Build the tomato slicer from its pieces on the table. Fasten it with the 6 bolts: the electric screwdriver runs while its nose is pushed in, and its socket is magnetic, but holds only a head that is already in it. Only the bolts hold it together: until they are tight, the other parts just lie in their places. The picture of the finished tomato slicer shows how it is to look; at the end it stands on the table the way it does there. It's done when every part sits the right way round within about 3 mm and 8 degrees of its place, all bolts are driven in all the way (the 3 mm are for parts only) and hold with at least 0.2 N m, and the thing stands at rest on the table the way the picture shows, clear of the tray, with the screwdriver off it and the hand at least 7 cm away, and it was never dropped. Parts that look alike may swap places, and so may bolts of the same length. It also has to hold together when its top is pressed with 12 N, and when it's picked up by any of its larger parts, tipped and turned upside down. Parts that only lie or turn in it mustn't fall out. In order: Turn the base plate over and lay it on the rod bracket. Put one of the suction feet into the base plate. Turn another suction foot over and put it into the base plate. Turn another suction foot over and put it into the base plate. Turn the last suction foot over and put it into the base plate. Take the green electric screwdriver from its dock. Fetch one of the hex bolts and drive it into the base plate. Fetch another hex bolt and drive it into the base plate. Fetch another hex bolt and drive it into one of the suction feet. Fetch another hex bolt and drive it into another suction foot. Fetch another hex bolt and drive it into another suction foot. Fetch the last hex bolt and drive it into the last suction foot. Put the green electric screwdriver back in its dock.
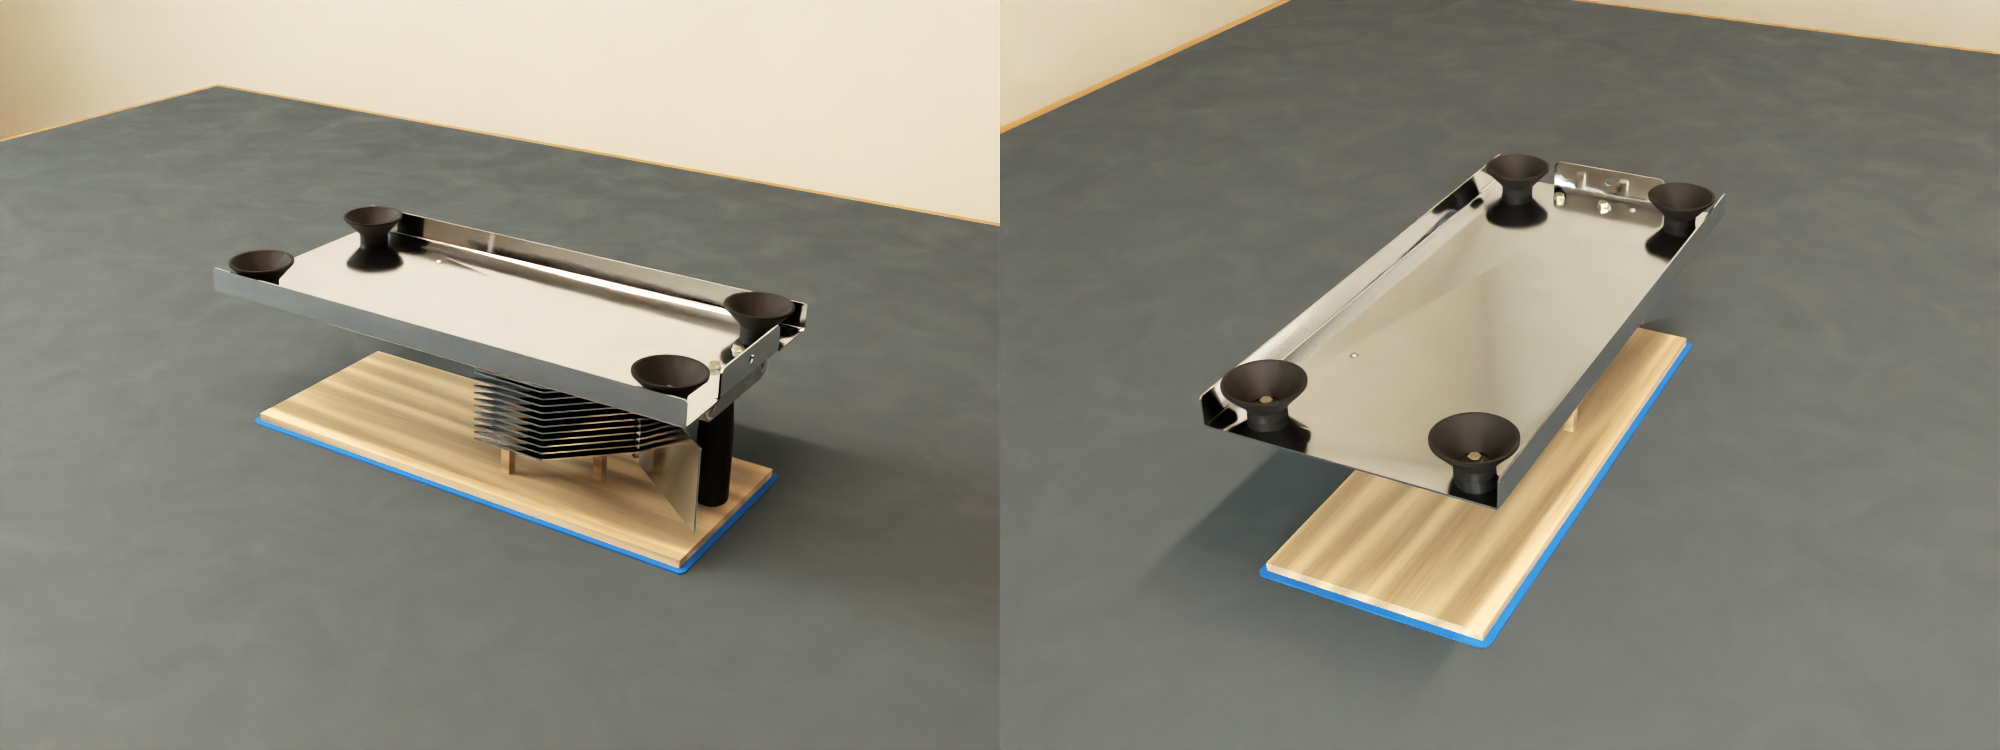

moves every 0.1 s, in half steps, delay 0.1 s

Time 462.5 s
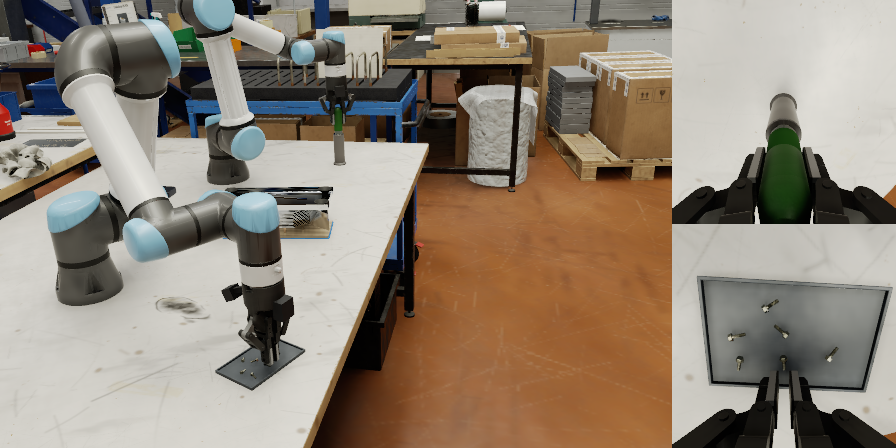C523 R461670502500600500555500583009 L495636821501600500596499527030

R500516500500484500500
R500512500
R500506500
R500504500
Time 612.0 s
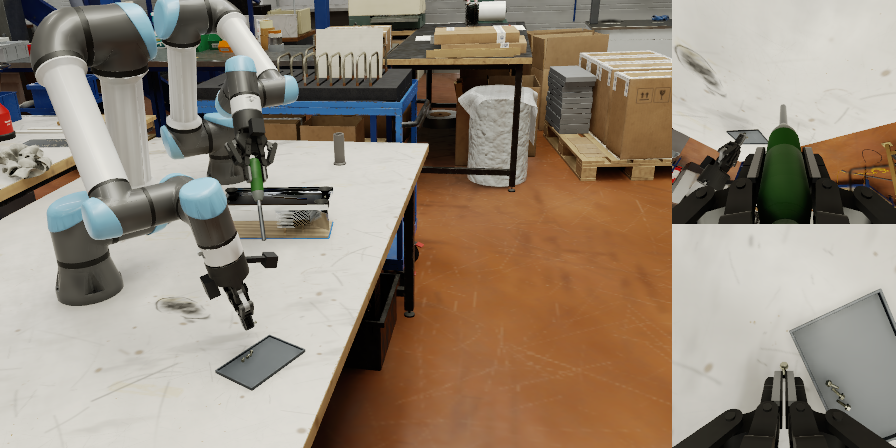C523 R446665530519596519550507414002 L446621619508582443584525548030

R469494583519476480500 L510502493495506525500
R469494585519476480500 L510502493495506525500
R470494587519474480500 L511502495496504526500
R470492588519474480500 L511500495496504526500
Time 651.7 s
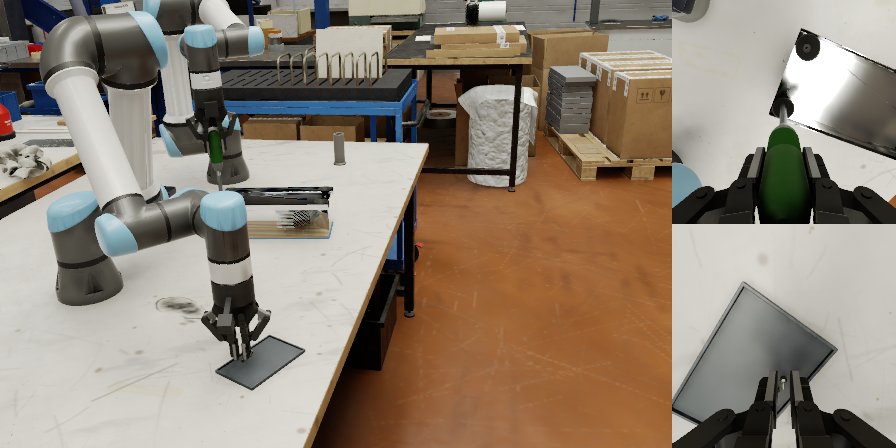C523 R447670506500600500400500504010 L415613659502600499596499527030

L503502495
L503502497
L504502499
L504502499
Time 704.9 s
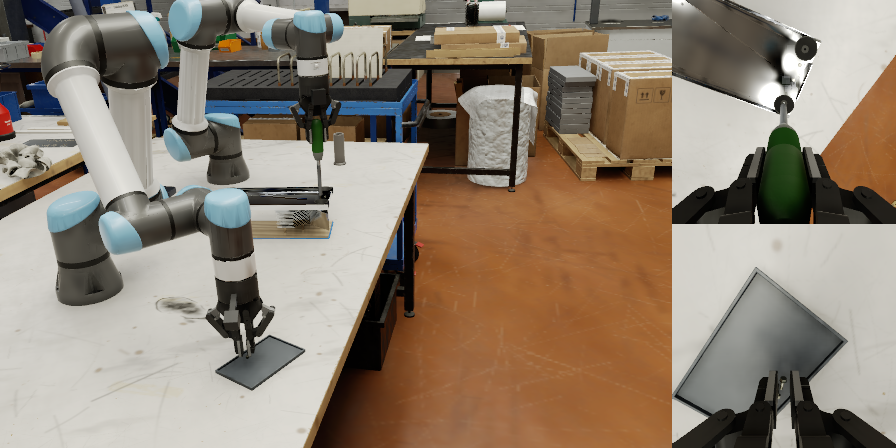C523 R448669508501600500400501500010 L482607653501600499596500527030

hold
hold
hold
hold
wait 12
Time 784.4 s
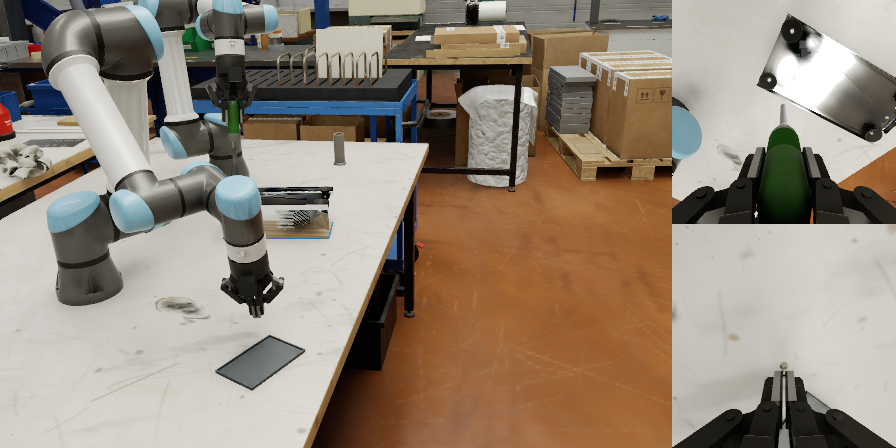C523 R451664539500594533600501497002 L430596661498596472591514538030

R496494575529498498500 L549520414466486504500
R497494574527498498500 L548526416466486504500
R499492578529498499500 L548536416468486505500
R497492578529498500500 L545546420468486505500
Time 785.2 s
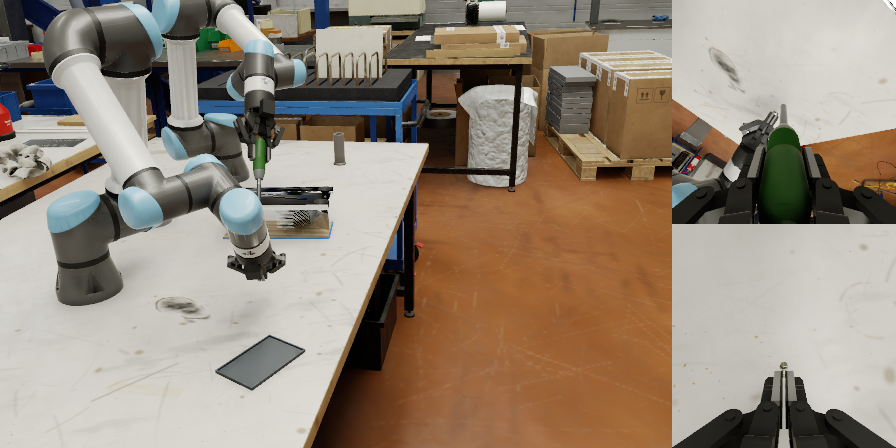C523 R450661571499576565600501501002 L449615627500576435581537545030

R499488551516500499500 L522560449482494501500
R499486538513500500500 L512544459487496500500
R499486530 L507536467
R500488519504500499500 L502520479
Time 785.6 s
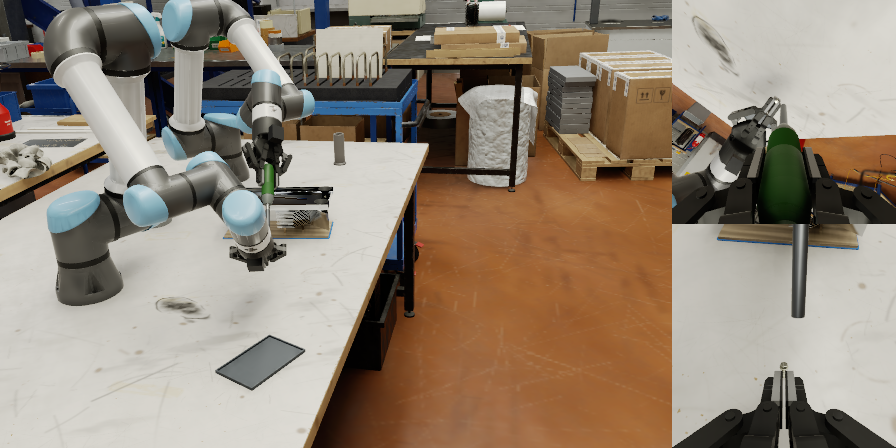C523 R450658580499570571600500502002 L452625618502571429580542544030

R500494506502500499500
L500500500
hold
hold
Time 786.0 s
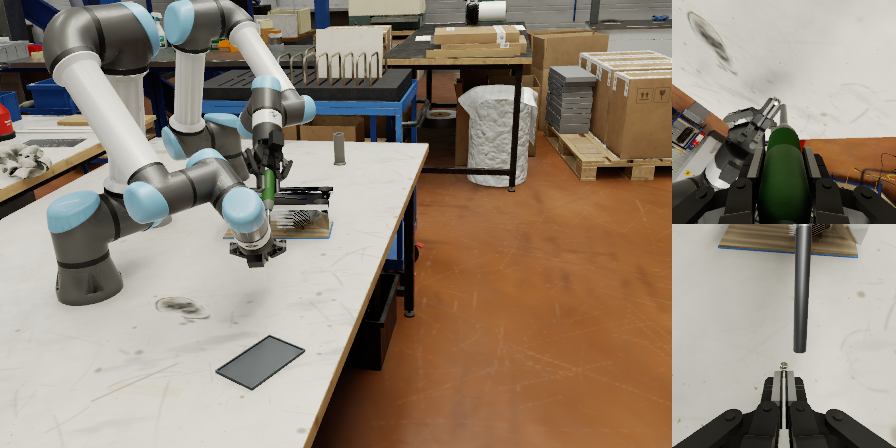C523 R450657581499569572600500502002 L453627616502570429580542544030

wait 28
R505500503502500499500
R511498507504500501500
R515498508506500500500
R515498508506500500500
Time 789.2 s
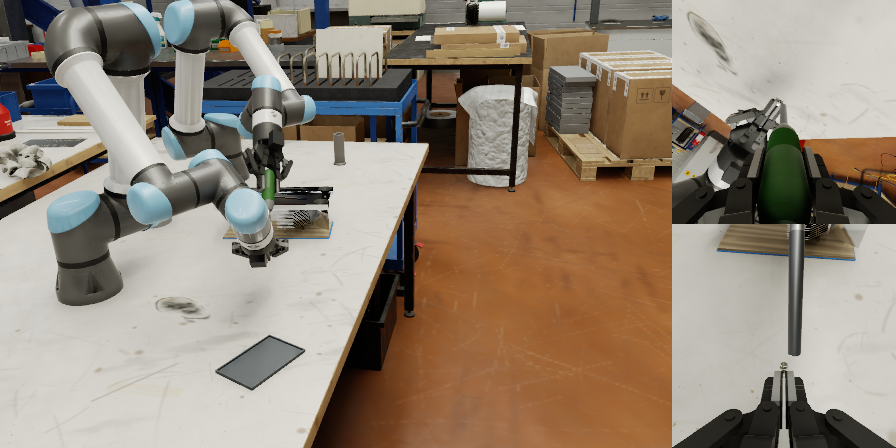C523 R451657582498568573600500502002 L453627616502570429580542544030

R510496505
R504496505502500499500
R501496504
R499496504
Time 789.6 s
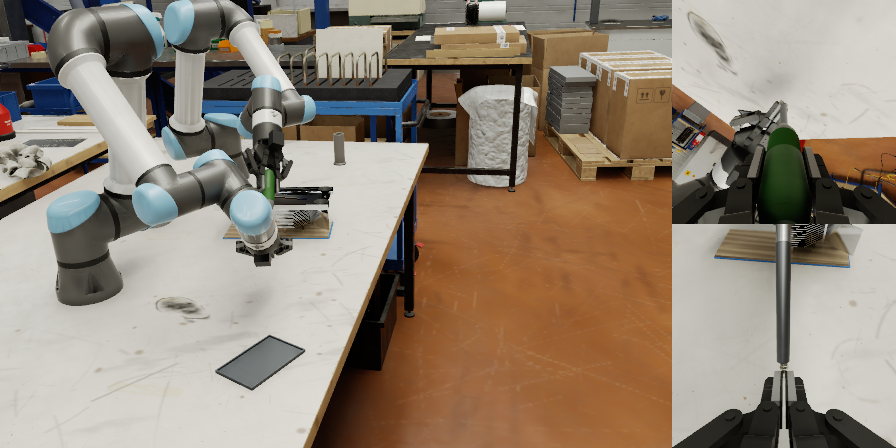C523 R453656583499566575600500502002 L453627616502570429580542544030

hold
R499498504
R499500504
R499500504
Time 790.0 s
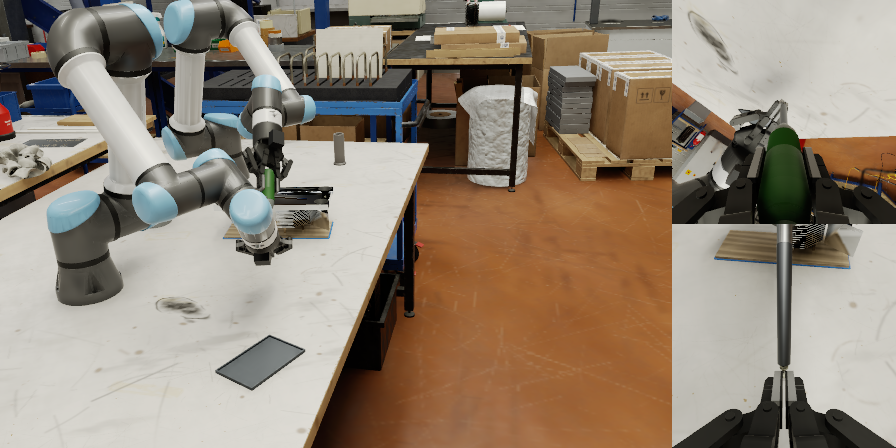C523 R453656584499566575600500502002 L453627616502570429580542544030

R499500504
R499502504
R501500502494500500500
R501496502483500499500
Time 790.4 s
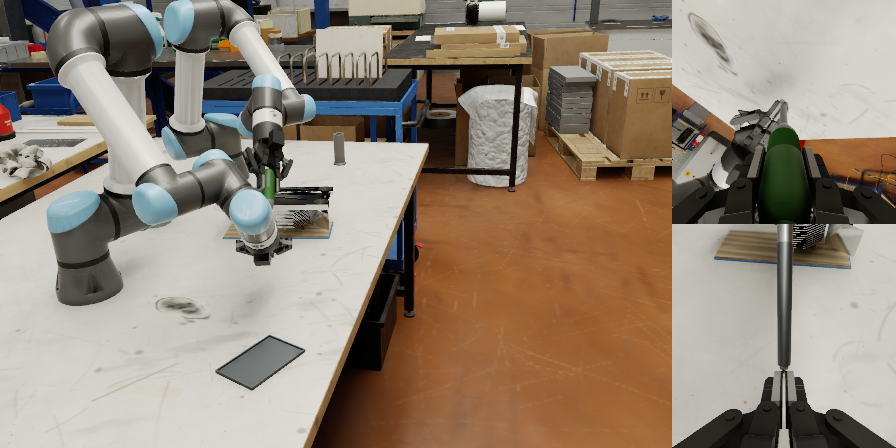C523 R453656584499567574600500502002 L453627617502571429580542544030

R501492502475500499500
R501494502473500500500 L499500498498500501500
R501494502473500500500
R500494500477500499500 L499502496
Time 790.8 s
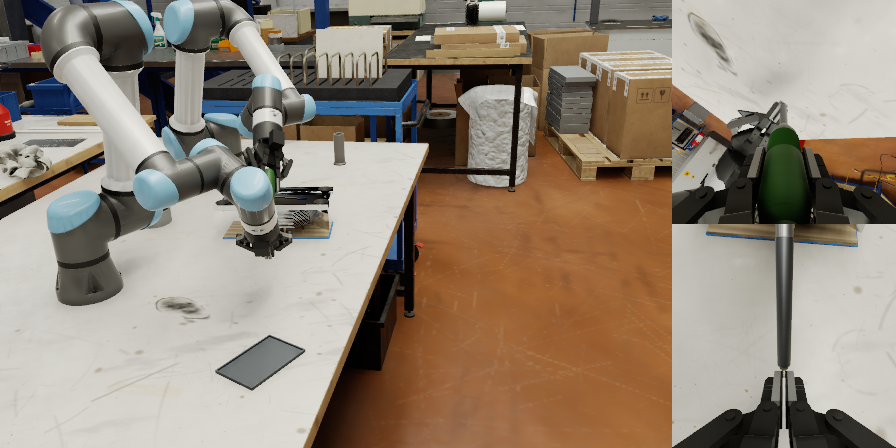C523 R453655584499579561600500502002 L453627617502571429579542544030

R500494500485500498500 L499502496499520482500
L499502496499550450500
R501498502498500501500 L499502498500568431500
L501502498501574427500
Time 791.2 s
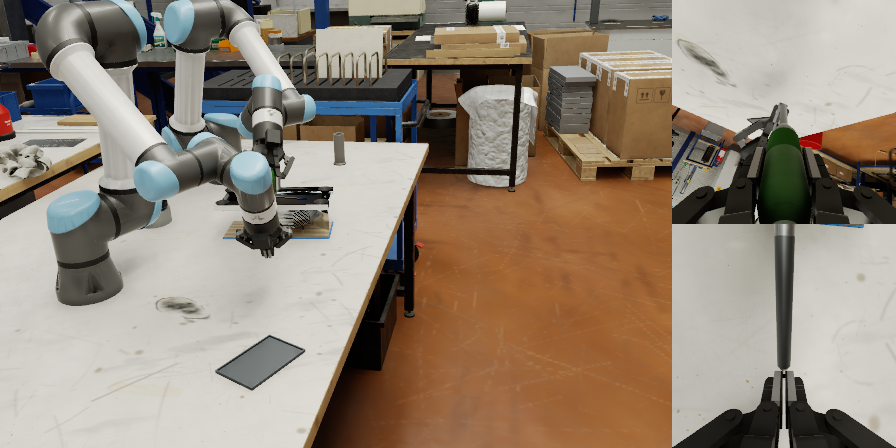C523 R453655584499585553600500502002 L453627616502570428598514516030

R499498502 L501502498500576425500
L499500498500574425500
L499502498499556442500
L499500498500524473500
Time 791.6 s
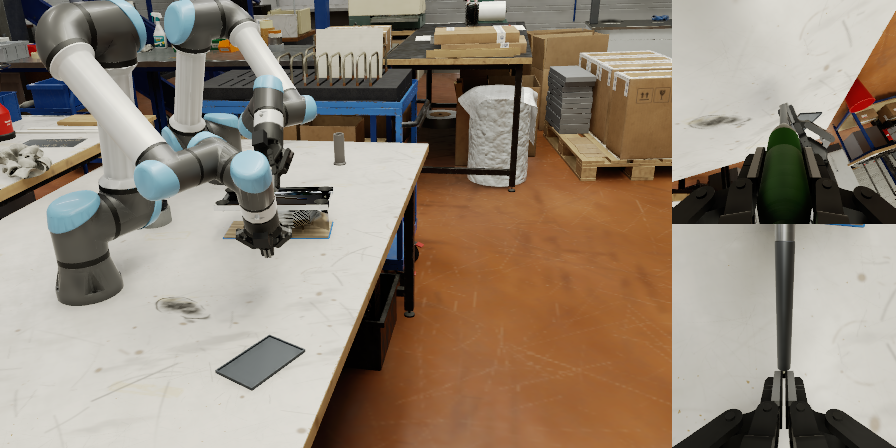C523 R453655584499585553600500502002 L453627616501570428587465466030

hold
hold
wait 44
R501500502500500500514
R501500502500500500504
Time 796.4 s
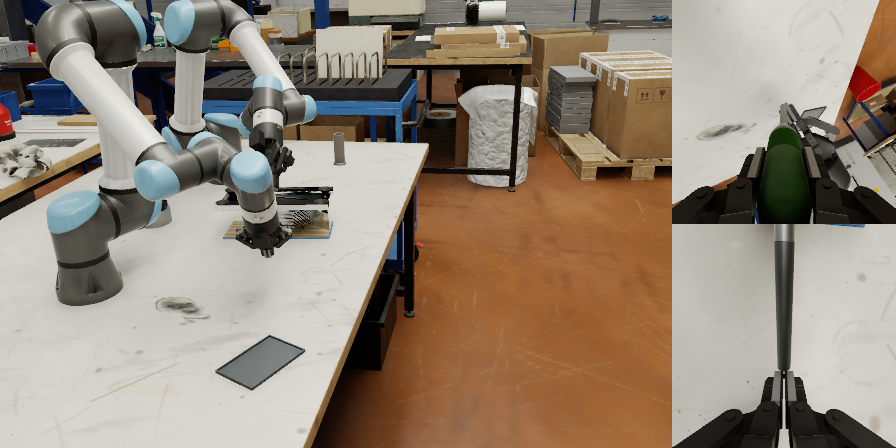C523 R453655584499585553600500502007 L452627616501570429585462464030

R500500500
R499502496 L500498500
R500502492 L501492504
R495496483496500499500 L502476520
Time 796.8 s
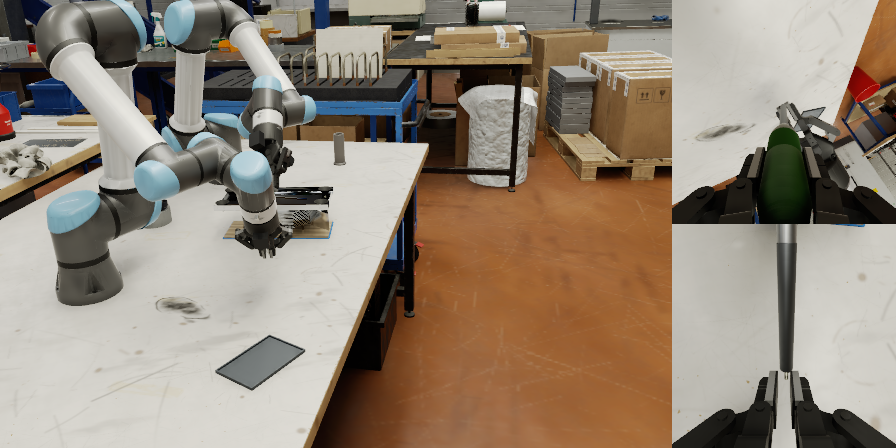C523 R453655584499585553600500502010 L453627616502570428585462465030

R490484480489500499510 L507456538503496503500
R479464506481500500500 L518438551512488505500
R469450537473500500519 L531426560519482507500
R467442550466498500500 L536420564522478510500
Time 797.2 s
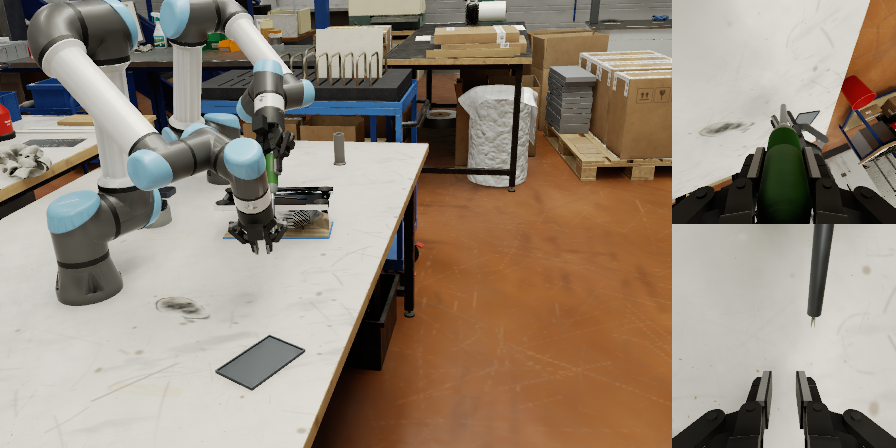C523 R449648585500591542600500502030 L456615626505575434589467469030

R466442552466500500508 L537426568524474511500
R464440555466500500500 L538438570526472511500
R464440555466500500508 L536450569526472511500
R467444550469500501500 L537460568527474513500
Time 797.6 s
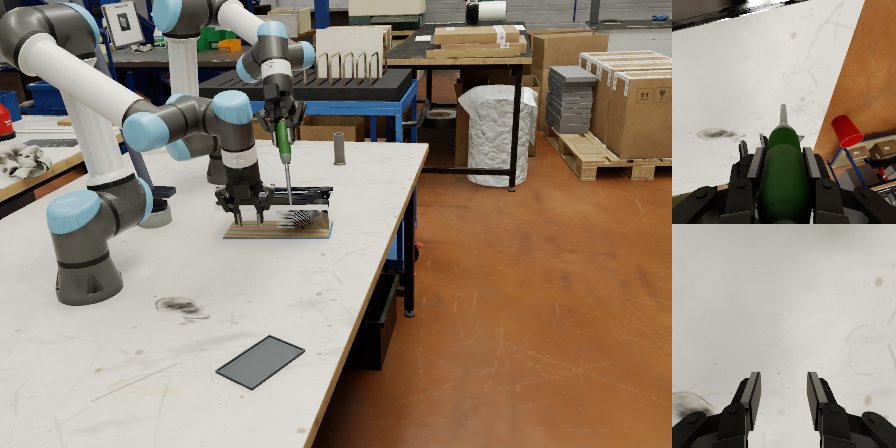C523 R441635597500599517600499502047 L464602641509586450596480482030

R470452547473500502503 L539466567527474513500
R476464537479500500500 L540474569526472511500
R484474524485498500500 L540484569526472511500
R491486511 L541490571526472511500
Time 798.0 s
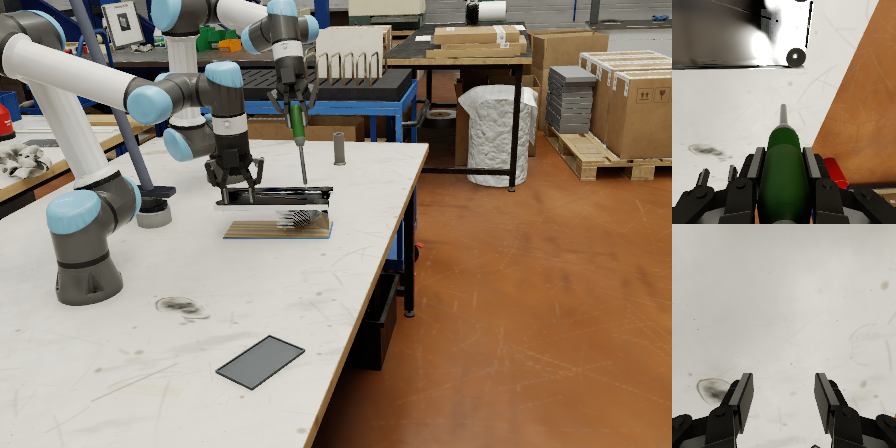C523 R436627605501600500600499502050 L472596656509595469600490499030

R497496503498500501500 L538498570527474513500
L536508569527474513500
L537522566526474511500
L535534560524476509500
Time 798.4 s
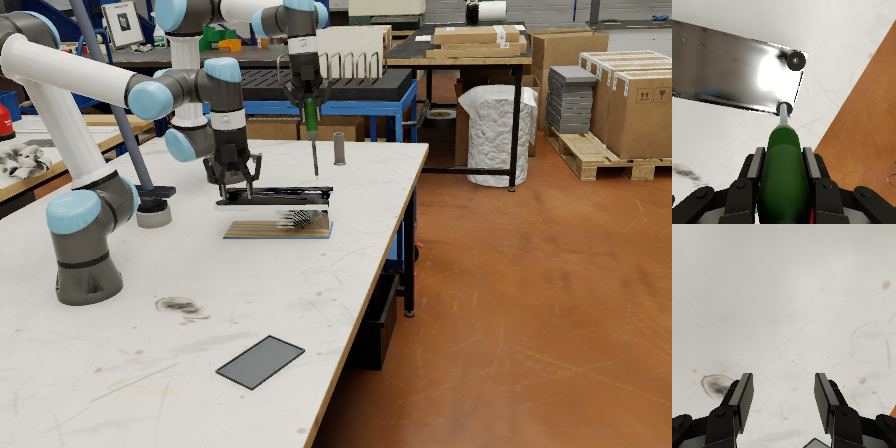C523 R435626605501600499600499502050 L480598671505599488598497518030

L528542550519480509500
L518542532512488505500
L508536514507494502500
L503520503
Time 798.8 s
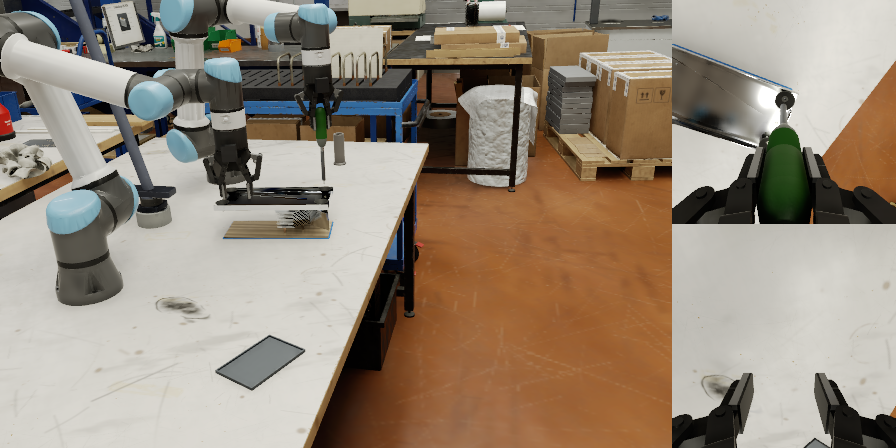C523 R435626605500600500600500502050 L485607678501600498596500527030

hold
hold
hold
hold
hold
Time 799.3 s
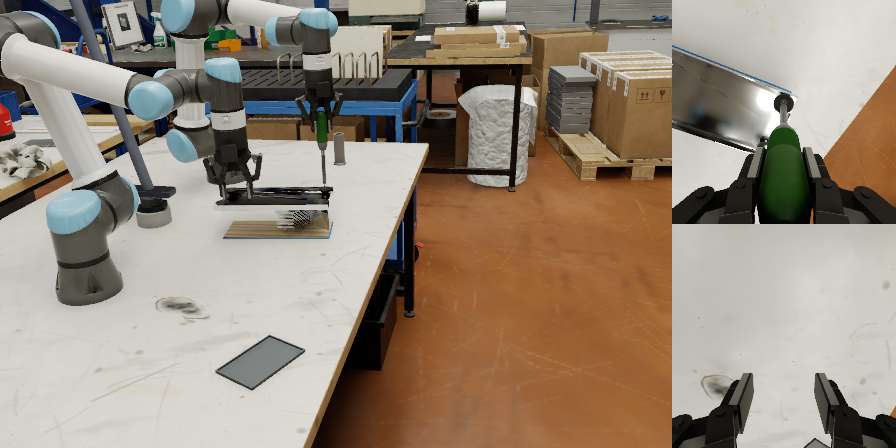C523 R435626605500600500600500502050 L485608678501600499596499527030

hold
hold
hold
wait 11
L500502500
